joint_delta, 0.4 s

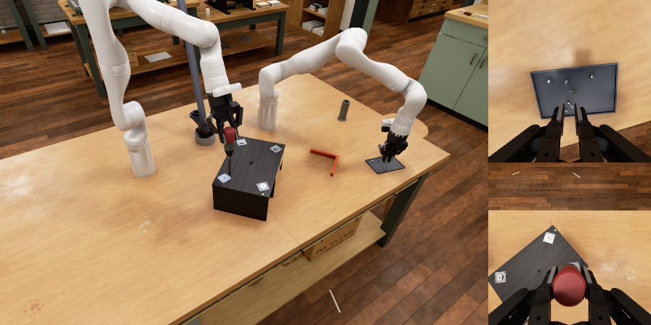R joints 12 4 -33 103 21 58 127, 415 -110 335, 39 1 -92, 1 -100 -1, 36. L joints -13 55 29 71 -27 60 -114, 599 597 56, 0 0 -100, 37 93 0, 16. Camera 1112 -519 932, -62 42 -66, 54 84 2

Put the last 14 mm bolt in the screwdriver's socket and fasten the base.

R500501500502501497498490 L501509499503494490494500
